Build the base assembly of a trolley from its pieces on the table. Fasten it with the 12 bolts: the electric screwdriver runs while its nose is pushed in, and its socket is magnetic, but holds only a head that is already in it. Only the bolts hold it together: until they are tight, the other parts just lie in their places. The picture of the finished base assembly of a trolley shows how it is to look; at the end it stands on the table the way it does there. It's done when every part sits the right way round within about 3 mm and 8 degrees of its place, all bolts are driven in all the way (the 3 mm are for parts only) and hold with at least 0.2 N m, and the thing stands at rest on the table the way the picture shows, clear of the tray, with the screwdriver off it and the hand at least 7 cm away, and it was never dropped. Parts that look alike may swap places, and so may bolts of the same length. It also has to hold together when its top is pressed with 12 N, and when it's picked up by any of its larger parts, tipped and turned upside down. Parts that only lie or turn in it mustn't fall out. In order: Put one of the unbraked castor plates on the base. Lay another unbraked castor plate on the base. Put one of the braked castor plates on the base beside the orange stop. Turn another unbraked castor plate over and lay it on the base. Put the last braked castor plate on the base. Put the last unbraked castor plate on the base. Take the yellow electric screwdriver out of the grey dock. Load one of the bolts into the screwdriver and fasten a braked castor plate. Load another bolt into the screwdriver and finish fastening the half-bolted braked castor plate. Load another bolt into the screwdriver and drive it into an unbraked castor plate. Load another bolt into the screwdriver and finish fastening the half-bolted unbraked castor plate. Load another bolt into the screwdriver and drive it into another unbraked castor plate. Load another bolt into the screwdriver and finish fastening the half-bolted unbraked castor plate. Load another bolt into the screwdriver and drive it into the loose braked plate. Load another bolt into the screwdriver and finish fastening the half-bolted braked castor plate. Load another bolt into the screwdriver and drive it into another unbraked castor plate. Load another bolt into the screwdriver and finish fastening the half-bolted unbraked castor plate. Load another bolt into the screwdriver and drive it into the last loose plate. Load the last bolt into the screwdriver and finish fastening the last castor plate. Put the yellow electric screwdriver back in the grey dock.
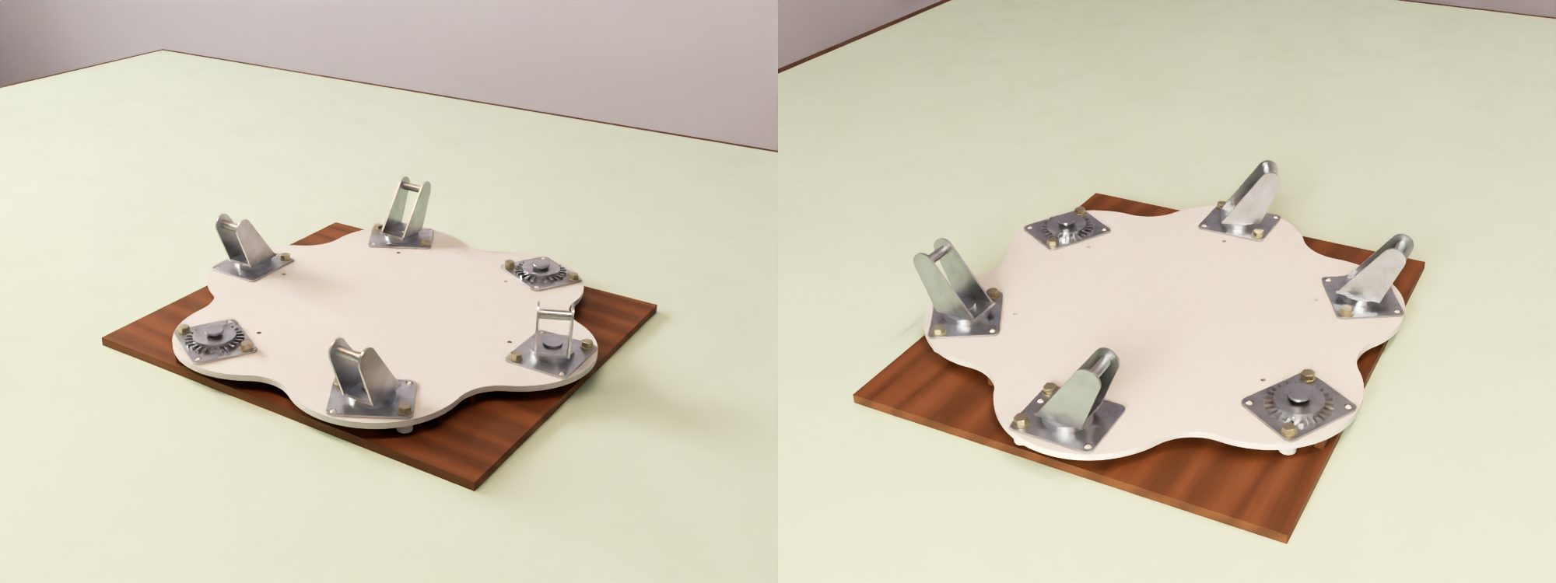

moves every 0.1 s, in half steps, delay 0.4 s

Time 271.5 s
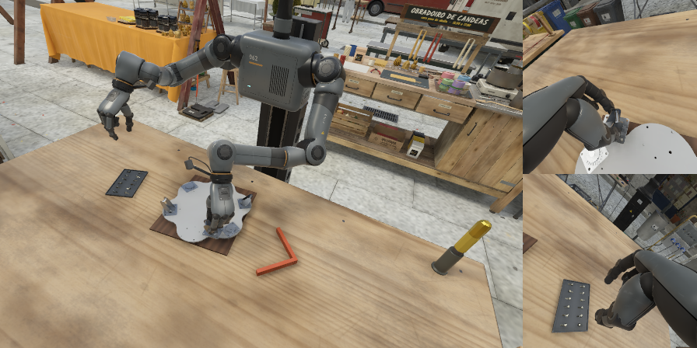C539 R394621441500600499453499412028t517516623i526577625m506544575r487540566e413605547 L478653372477597495459495591008t516470623i525438624m506455563r486457556e557623439

L495520503
L502510501
hold
hold
hold
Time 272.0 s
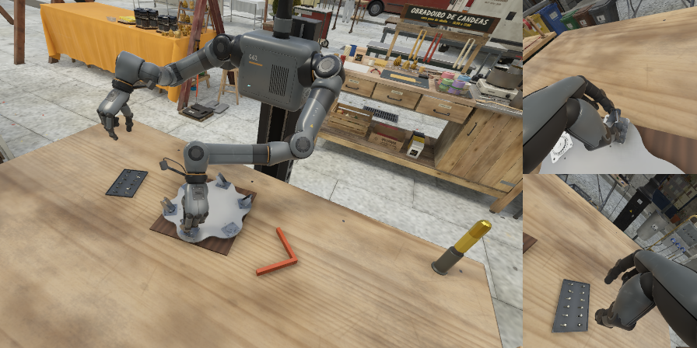C539 R394621441500600499453499412028t517516623i526577625m506544575r487540566e413605548 L462658375477597494460496592008t516470623i525438624m506455563r486457556e546616435

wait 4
L501502498501502498500
L501504498501504496500
L500506500
L500506500
L500504500
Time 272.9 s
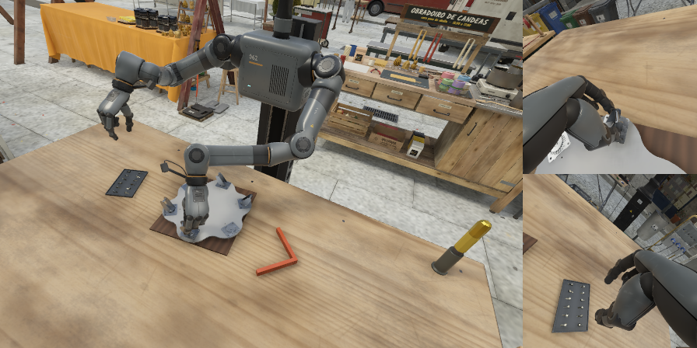C539 R394621441500600499453499412028t517516623i526577625m506544575r487540566e413605548 L462660375477597494460496592008t516470623i525438624m506455563r486457556e547616435

L499504502
hold
hold
hold
hold
